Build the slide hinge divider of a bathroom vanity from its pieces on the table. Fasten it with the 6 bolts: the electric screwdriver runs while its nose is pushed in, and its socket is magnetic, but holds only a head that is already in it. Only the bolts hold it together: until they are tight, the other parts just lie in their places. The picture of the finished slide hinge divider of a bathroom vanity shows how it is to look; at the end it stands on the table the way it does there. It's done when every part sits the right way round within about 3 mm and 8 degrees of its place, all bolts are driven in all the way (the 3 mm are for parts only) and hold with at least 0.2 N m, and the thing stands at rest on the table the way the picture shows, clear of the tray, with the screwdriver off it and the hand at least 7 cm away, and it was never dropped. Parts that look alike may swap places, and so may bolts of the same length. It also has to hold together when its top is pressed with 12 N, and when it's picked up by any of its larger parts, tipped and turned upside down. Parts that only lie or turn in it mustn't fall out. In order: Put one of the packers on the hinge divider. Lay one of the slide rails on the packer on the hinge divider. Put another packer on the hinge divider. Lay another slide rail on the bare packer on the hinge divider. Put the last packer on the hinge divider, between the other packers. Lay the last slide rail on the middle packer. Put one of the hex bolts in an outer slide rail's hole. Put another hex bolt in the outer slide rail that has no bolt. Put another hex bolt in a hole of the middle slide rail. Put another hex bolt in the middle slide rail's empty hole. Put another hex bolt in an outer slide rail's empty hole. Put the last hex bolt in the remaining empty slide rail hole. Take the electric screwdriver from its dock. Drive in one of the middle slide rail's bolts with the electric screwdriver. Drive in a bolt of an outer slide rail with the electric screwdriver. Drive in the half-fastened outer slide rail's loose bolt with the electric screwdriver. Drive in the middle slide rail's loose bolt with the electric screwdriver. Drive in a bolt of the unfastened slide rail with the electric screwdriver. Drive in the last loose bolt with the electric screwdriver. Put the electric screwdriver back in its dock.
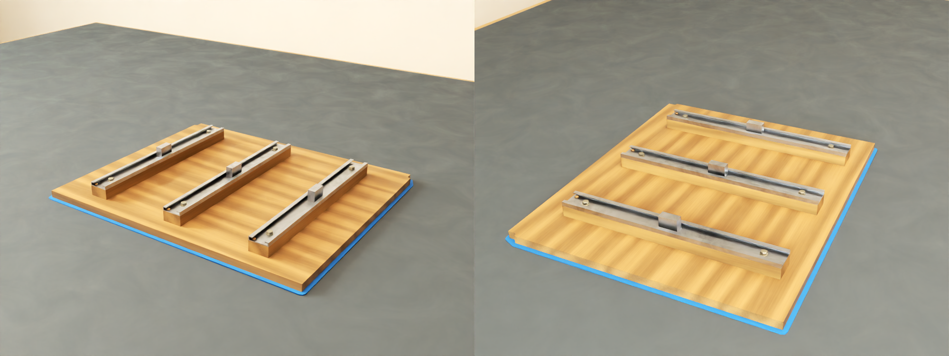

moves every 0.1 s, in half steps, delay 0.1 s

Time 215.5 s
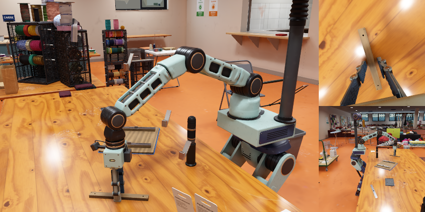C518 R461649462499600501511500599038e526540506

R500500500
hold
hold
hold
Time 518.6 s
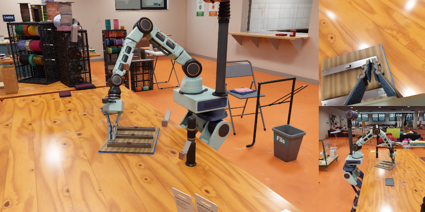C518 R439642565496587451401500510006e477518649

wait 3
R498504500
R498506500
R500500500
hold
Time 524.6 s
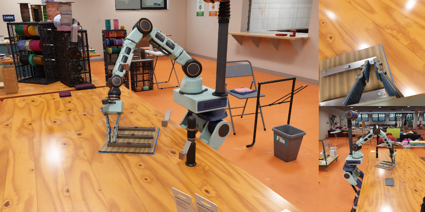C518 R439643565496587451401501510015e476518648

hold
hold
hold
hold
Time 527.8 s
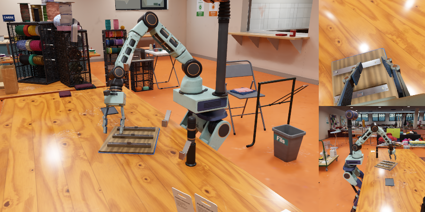C518 R443631563494588453401500512066e485509647

R567444469511510498500
R574446466513510497500
R577446463513512497500
R580448460511514497500
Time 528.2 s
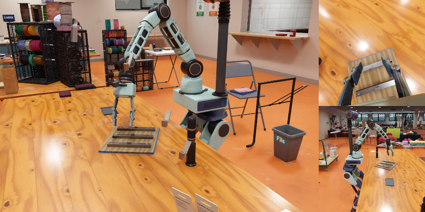C518 R457619557492592460402500519066e502498638

R579448462511512497500
R579446462513512497500
R579446462513512497500
R579446462511512497500
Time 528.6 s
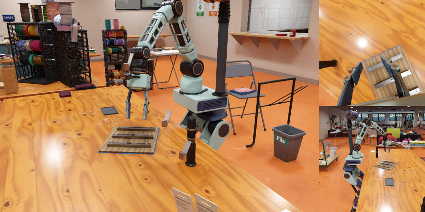C518 R474607548491595470404500529066e517493633

R577444463512514495500
R577446461512514495500
R580452458512512495500
R584460459512512495500
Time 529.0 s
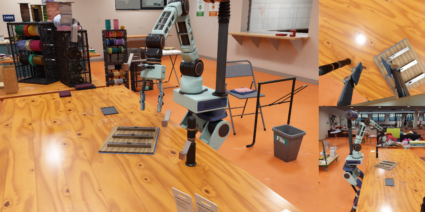C518 R491595540491597479408500539066e525492629

R584466459512512495500
R585474457512514493500
R583482454512514493500
R581492456510512492500
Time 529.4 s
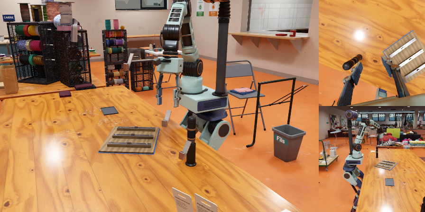C518 R510587530493599489412499548066e528494621

R578502459510512494500
R565508468507510496500
R551512475505508495500
R535512484503506495500
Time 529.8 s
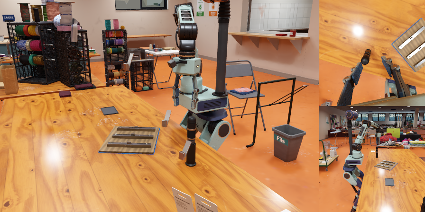C518 R526587522497600497417499555066e530500610

R521508489
R510504494500502498500
R505500497
hold
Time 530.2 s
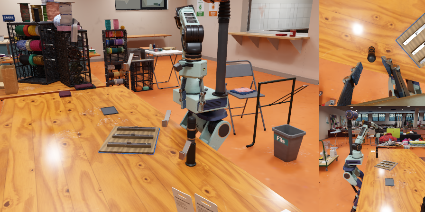C518 R531588519499600499419500558066e531502606

hold
hold
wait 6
R500502500
R500508500
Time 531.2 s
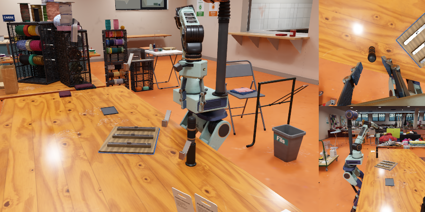C518 R532588519499600499419500558066e531503606

R498520501
R498536501
R500550502
R500562502
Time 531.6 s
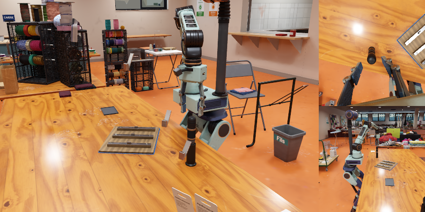C518 R531594519499600499419500558066e531503605

R500564502
R500558500
R502552500
R502542500
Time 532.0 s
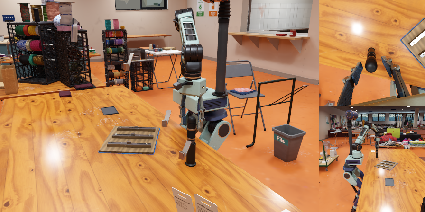C518 R531607519499600499419500558066e530506602

R500532500
R500522500
R500512500
R500504500
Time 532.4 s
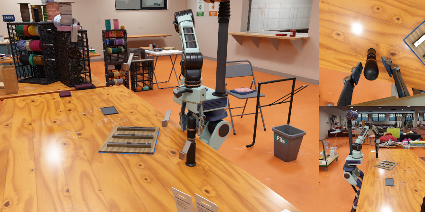C518 R532614519499600499419500558066e529508600

hold
R500500500500500500460
R500500500500500500460
R500500500500500500460
R500500500500500500460
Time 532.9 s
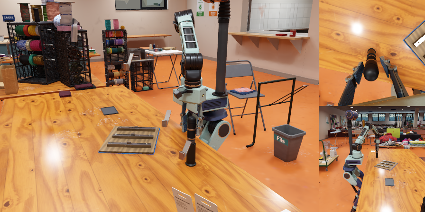C518 R531614519499600499419500558048e529508599

R500500500500500500460
R498500500500500500490
R498500500500500500490
R498500500500500500490
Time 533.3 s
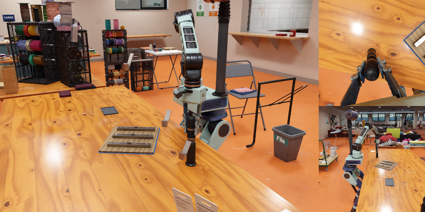C518 R532614519499600499419500558035e529508599

hold
hold
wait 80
R500492500
R498484500
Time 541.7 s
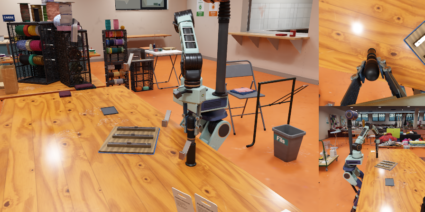C518 R532614519500600499419500558035e529508599

R500466500
R502448500
R500436500
R498432500
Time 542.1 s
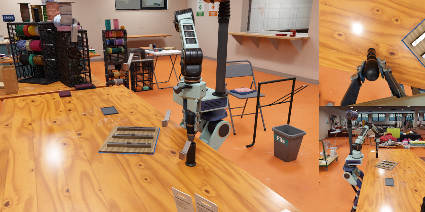C518 R531608519499600499419500558035e530506601

R498432500
R500430500
R500430502
R497434505
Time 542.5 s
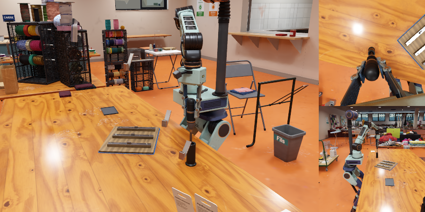C518 R531593519499600499419500558035e531503605

R487450519
R476466533
R461486550
R451502564
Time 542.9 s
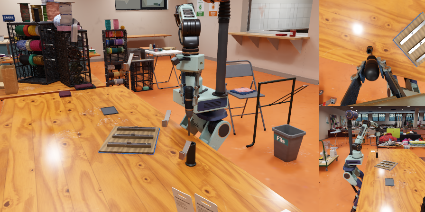C518 R528582523499600499419500558035e531499610

R443516575
R438520580
R439518582
R441516582
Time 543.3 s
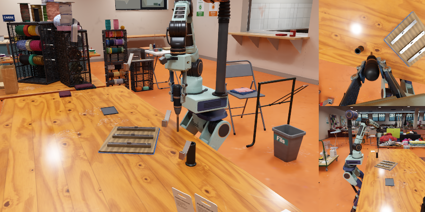C518 R516585538499600498419501558035e530493623

R441518582
R437520581
R437520581
R439518582
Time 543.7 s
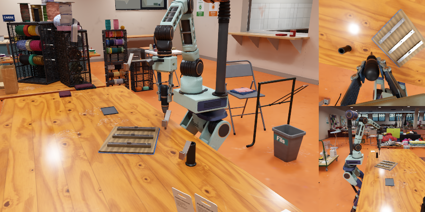C518 R503590557499600498419500558035e531489634

R444518579
R450518570
R457522559
R465526549
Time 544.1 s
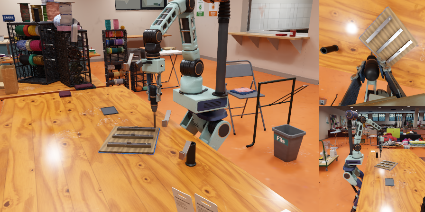C518 R491594573500600498419501558035e533487642

R476524533
R484520523
R491514512
R497508505
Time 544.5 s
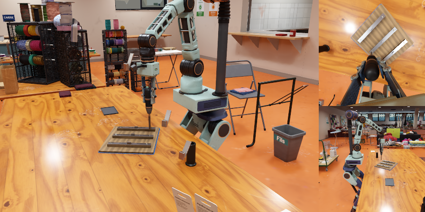C518 R485600581499600499419500558035e532487643

R500502500
hold
hold
hold
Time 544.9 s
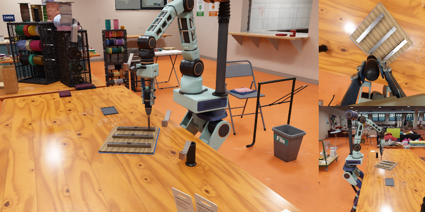C518 R485601582499600499419500558035e531487642

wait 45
R502502500
R502504500
R502510500
R502514500
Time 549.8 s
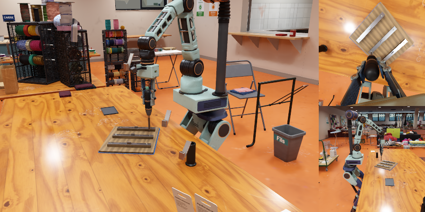C518 R485602582499600499419500558035e531487642

R502516500
R500518498
R502516500
R502512500
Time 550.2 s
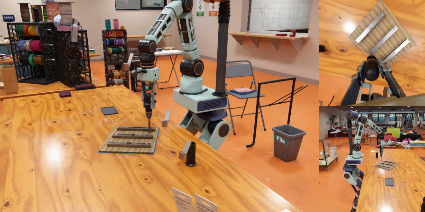C518 R485607582499600499419500558035e529488641

R500506500
R500504500
R500504500
R500506500
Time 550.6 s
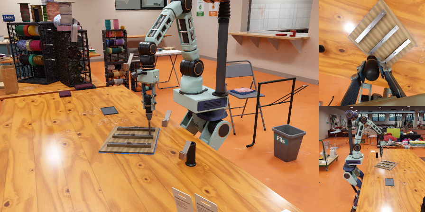C518 R485608582499600499419500558035e529488640

R500506498
R500506500
hold
R500504500
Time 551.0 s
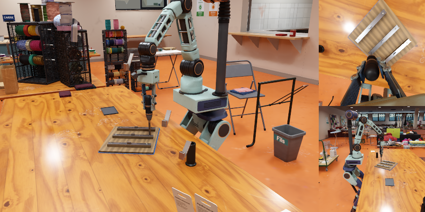C518 R485609582499600499419500558035e528488639

R500504498
hold
R500504500
hold
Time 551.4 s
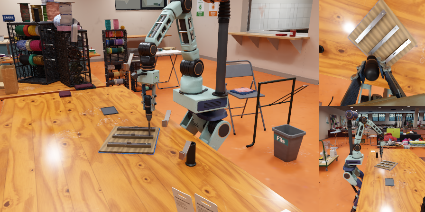C518 R485609582499600499419499558035e528488639

R502506500
R502506500
hold
hold
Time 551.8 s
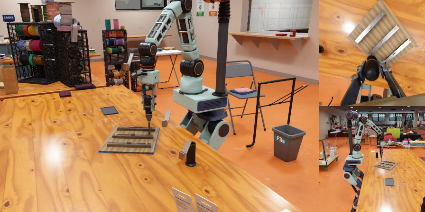C518 R485609582498600499419499558035e528488639

hold
R500506500
hold
hold
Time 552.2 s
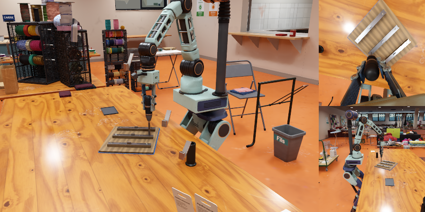C518 R485609582499600499419499558035e528488639

hold
R502506500
hold
hold
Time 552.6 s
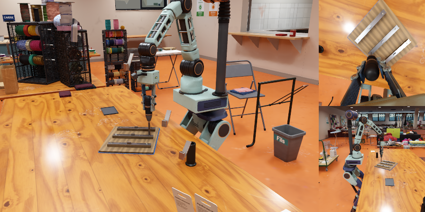C518 R485609582499600499419499558035e528488639

hold
hold
hold
hold
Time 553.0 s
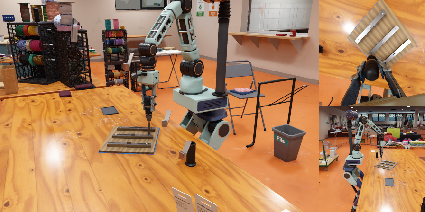C518 R485609582499600499419499558035e528488639

hold
hold
R500506500
R500508500
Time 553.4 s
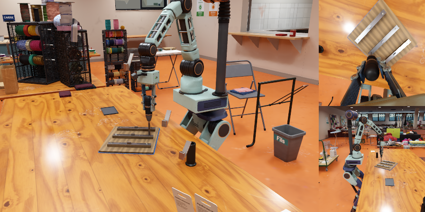C518 R485610582499600499419499558035e528488639

hold
R502508500
hold
R502508500
